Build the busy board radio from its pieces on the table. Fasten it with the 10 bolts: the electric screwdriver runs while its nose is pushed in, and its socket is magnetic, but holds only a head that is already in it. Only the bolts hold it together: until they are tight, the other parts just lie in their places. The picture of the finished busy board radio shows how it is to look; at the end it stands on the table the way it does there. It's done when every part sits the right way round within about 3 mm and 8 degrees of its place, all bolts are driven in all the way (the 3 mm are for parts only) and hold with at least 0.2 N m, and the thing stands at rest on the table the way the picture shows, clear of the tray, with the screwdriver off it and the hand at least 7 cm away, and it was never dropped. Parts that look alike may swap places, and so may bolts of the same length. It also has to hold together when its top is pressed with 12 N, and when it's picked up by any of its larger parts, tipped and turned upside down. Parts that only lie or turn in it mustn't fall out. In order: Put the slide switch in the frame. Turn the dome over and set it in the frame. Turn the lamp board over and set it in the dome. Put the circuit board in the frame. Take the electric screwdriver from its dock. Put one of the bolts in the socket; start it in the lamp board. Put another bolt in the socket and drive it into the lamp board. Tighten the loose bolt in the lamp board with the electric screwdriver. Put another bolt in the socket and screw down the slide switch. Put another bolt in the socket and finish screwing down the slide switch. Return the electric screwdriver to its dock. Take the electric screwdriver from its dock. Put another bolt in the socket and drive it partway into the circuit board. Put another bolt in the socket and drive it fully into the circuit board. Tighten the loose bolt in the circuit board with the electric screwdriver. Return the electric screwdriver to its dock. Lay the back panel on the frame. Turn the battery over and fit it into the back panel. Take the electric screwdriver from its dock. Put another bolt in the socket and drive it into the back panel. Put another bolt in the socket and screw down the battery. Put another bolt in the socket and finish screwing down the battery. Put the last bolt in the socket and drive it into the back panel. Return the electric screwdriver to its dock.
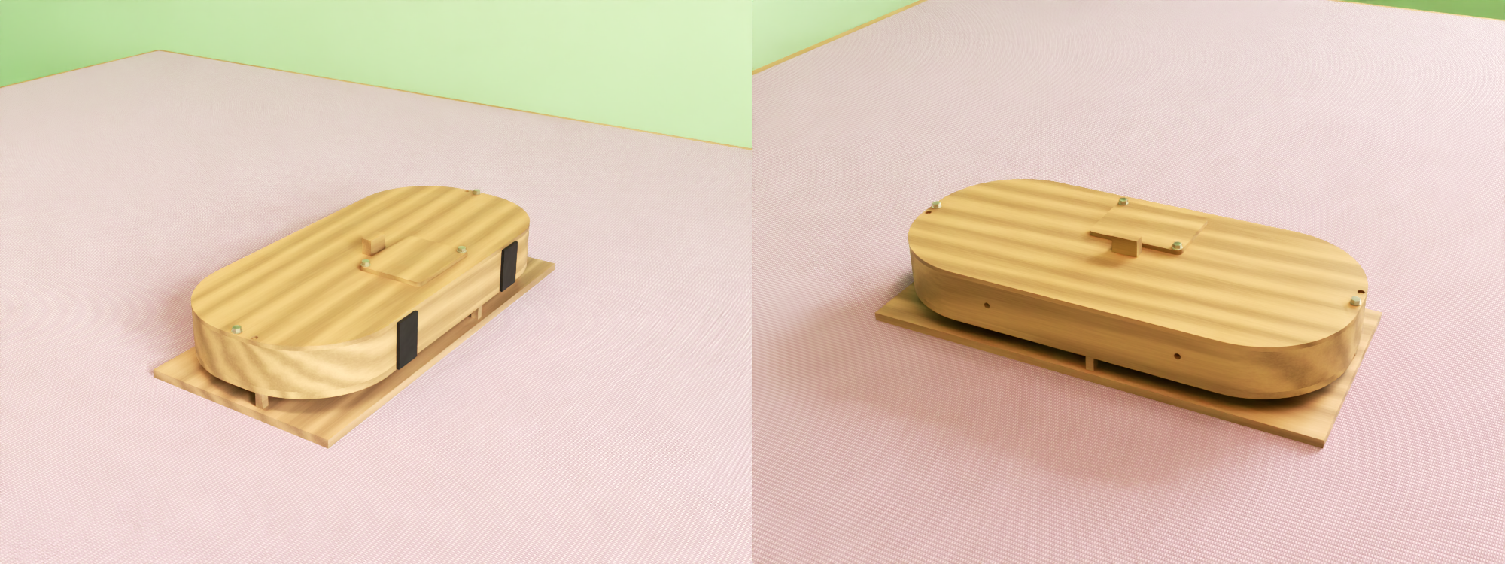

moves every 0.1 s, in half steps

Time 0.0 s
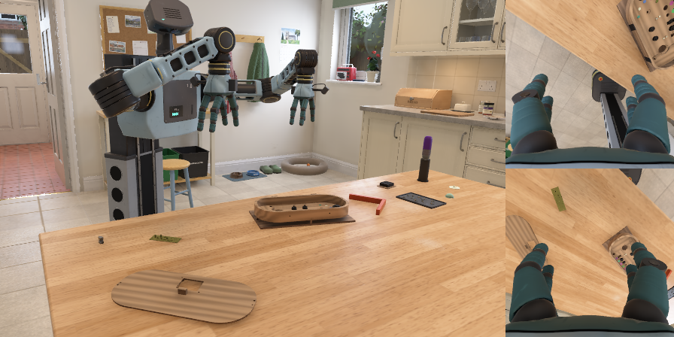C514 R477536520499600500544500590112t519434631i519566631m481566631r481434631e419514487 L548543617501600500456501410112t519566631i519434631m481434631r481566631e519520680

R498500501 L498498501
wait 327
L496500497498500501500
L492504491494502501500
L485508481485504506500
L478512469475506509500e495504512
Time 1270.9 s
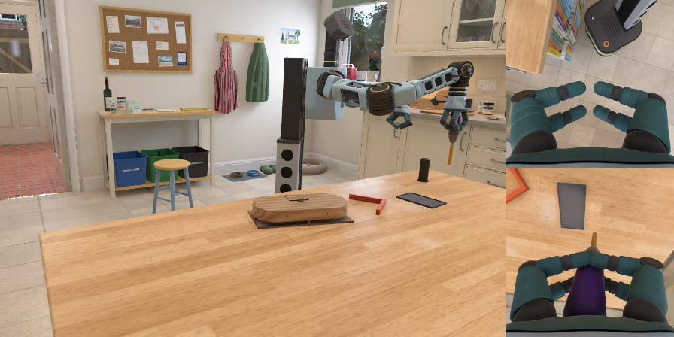C514 R683551603499600492576506565000t519493604i519506603m481512607r481487609e612521596 L693572763476594474428501569008t519512609i519488609m481488609r481512609e646536822

R503498571498500501500m500488491e516478507
R506498597e527470512
R510496616i500496497e537462521 Le503506498
R512498631e546458529
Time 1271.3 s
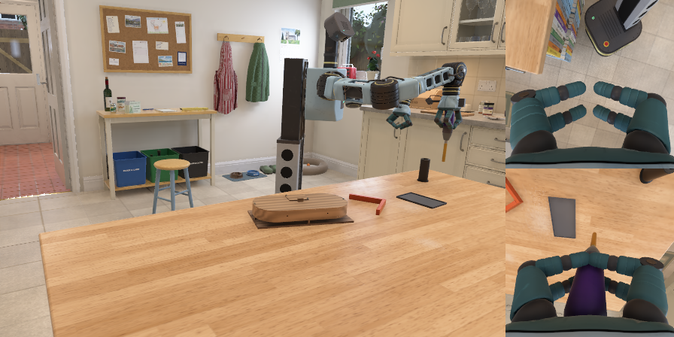C514 R684551620499600491576507565000t519493605i519506603m481512607r481487609e616517598 L693572763476594474428501569008t519512609i519488609m481488609r481512609e646537822

R511496638498500501500e555462540 Le501496497
R511498643e561464548
R510500641499500503500 Le503510498
R514498639e567482566
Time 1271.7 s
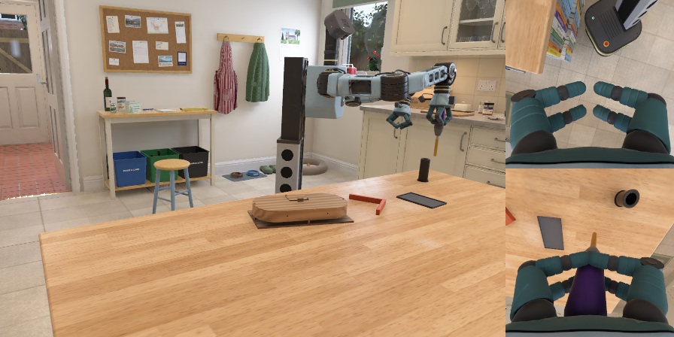C514 R687551644497599489576509565000t519493604i519506603m481512607r481487609e625510605 L693572763476594474428501569008t519512609i519488609m481488609r481512609e646535822

R511504634e563482572 Le505512497
R513500621500500500500e553468569
R508504604
R508500576
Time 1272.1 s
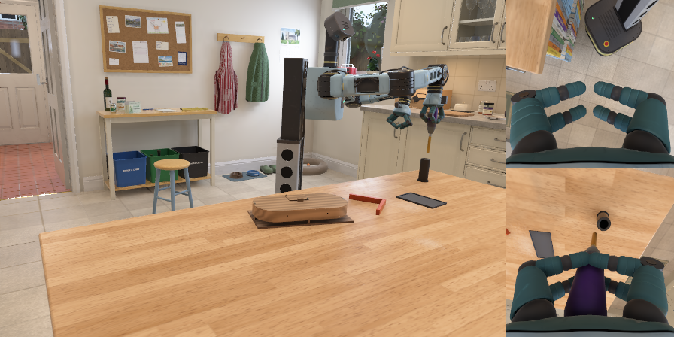C514 R689552662497599489576510565000t519493604i519506603m481512607r481487609e635507617 L693572763476594474428501569008t519512609i519488609m481488609r481512609e646536822

R504500553
R501500527
hold
hold
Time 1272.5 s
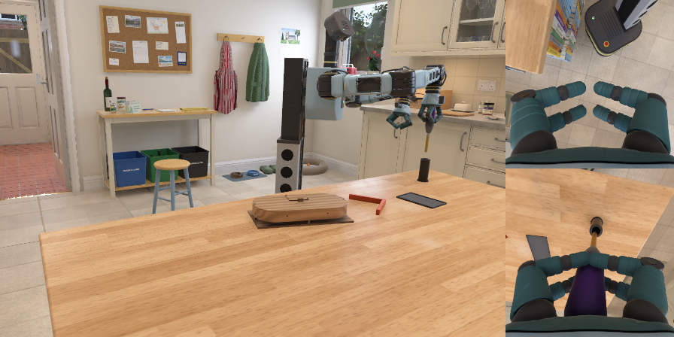C514 R690552669497599489576510565000t519493604i519506603m481512607r481487609e638507622 L693572763476594474428501569008t519512609i519488609m481488609r481512609e646536822

hold
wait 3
R497498499
R497504499
R499510498
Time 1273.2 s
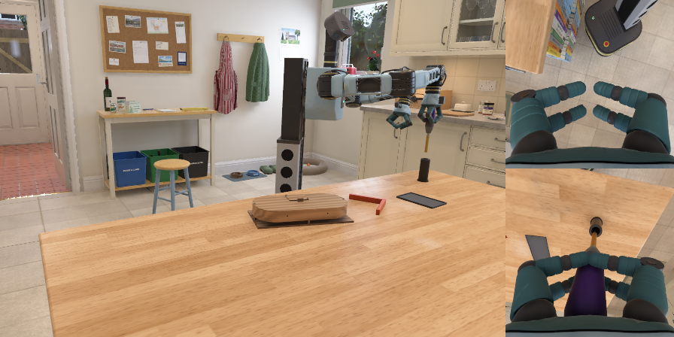C514 R690553669497599489576509565000t519493604i519506603m481512607r481487609e638507622 L693572763476594474428501569008t519512609i519488609m481488609r481512609e646536822

R498522497
R498532497499500498500
R496536497e500510500
R497534499 Le503500496
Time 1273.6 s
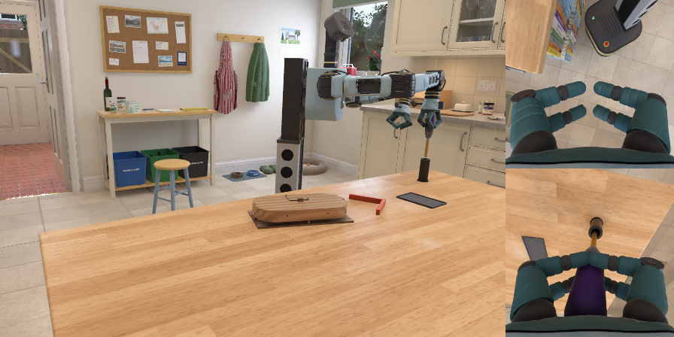C514 R690558669497599489576509565000t519493604i519506603m481512607r481487609e638509621 L693572763476594474428501569008t519512609i519488609m481488609r481512609e646536822

R497524499e501508502
R497514499 Le501492497
R496508500e501512502
Le501492497
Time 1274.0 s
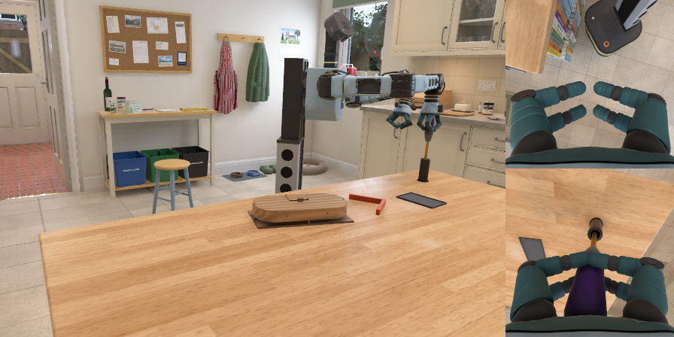C514 R690562669497599489576509565000t519493604i519506603m481512607r481487609e638510621 L693572763476594474428501569008t519512609i519488609m481488609r481512609e646537822

Re502508503
Le501494497
Re501508502
Le501492497
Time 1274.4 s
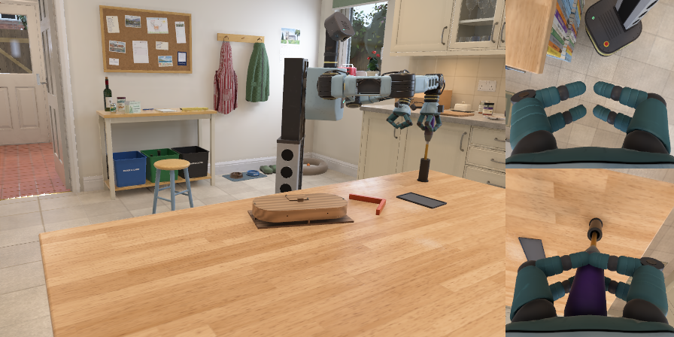C514 R690562669498599489576509565000t519493604i519506603m481512607r481487609e638510621 L693572763476594474428501569008t519512609i519488609m481488609r481512609e646537822

hold
hold
hold
R497500499
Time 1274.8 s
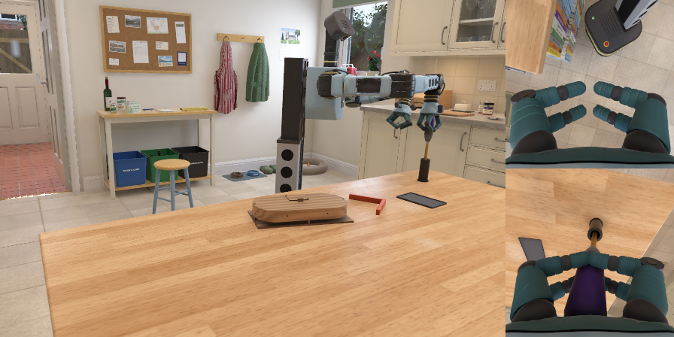C514 R690562669498599489576509565000t519493604i519506603m481512607r481487609e638510621 L693572763476594474428501569008t519512609i519488609m481488609r481512609e646536822

R497508499
R497520499
R497542499
R497560499
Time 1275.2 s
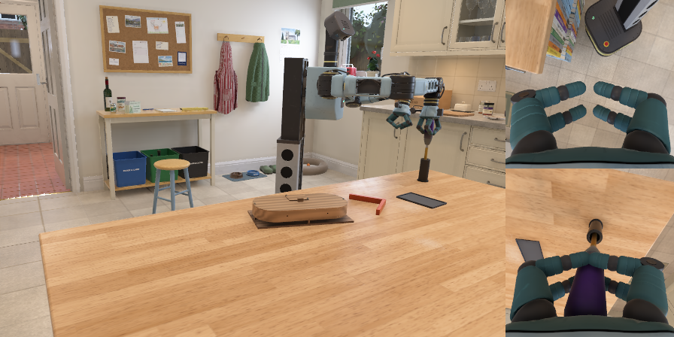C514 R690567669497599489576509565000t519493604i519506603m481512607r481487609e638511621 L693572763476594474428501569008t519512609i519488609m481488609r481512609e646536822

R496572497
R496572497
R495556496
R496536497
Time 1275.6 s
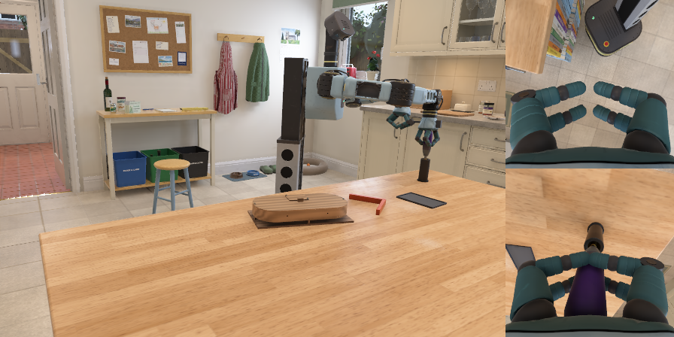C514 R690579669497599489576510565000t519493604i519506603m481512607r481487609e638517622 L693572763476594474428501569008t519512609i519488609m481488609r481512609e646536822

hold
hold
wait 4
R497500499
R497502499
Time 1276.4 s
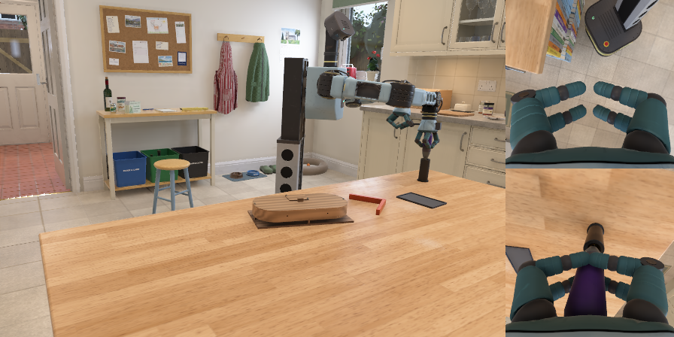C514 R690580669498599489576509565000t519493604i519506603m481512607r481487609e638518621 L693572763476594474428501569008t519512609i519488609m481488609r481512609e646536822

R497506499
R497506499
R499508498
R497508499
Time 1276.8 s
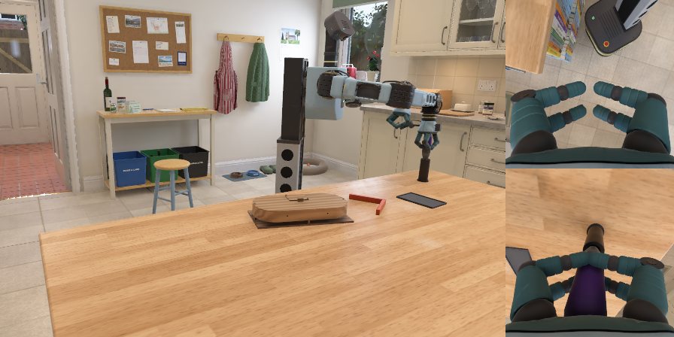C514 R690582669497599489576509565000t519493604i519506603m481512607r481487609e638519622 L693572763476594474428501569008t519512609i519488609m481488609r481512609e646536822

R497508499
R496508500
R497508499
R497508499
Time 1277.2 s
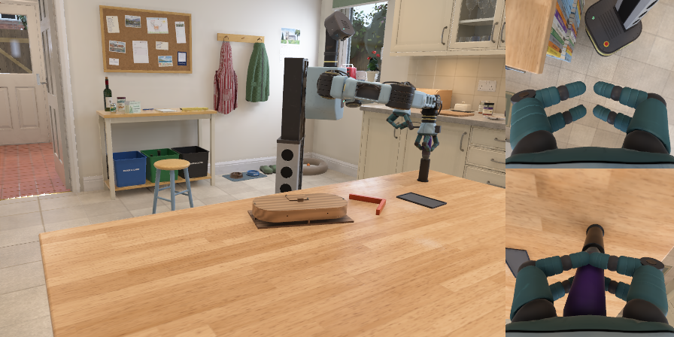C514 R690584669498599489576509565000t519493604i519506603m481512607r481487609e638520622 L693572763476594474428501569008t519512609i519488609m481488609r481512609e646536822

R497506499
R497496499
hold
hold
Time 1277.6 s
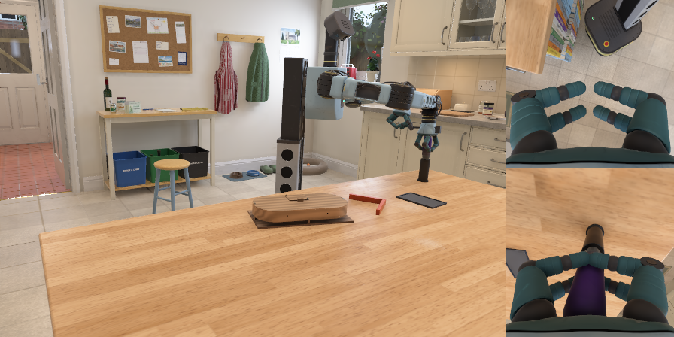C514 R690584669498599489576509565000t519493604i519506603m481512607r481487609e638520622 L693572763476594474428501569008t519512609i519488609m481488609r481512609e646536822

hold
R496498500
hold
hold
Rt500502499i500496498m500489492r500513489
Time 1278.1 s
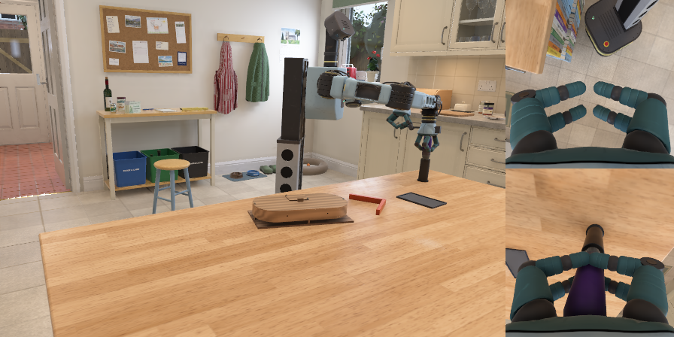C514 R690584669498599489576509565000t519493604i519506603m481512607r481487609e638520622 L693572763476594474428501569008t519512609i519488609m481488609r481512609e646536822

Rt500495504i500503505m500496499r500506497
Rt500481511i500518512m500511508r500490506
Rt500476512i500528514m500522510r500479508
Rt500475509i500530513m500524510r500477508
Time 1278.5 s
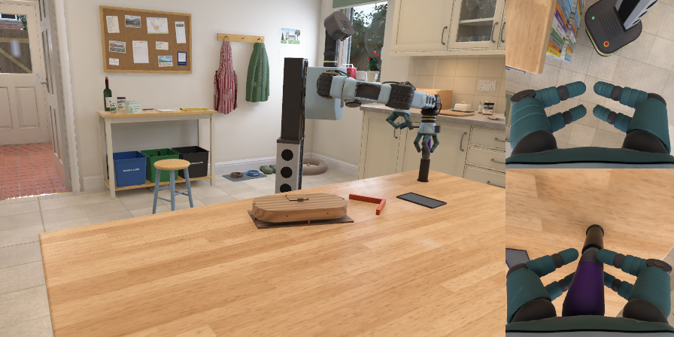C514 R690583669498599489576509565021t519479614i519516611m481519612r481481613e638520622 L692572763476594474428501569008t519512609i519488609m481488609r481512609e646536822

Rt500485504i500524507m500522506r500481505
Ri500510502m500509502r500492502
Ri500502500m500502500
Rm500499499
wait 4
R497492499
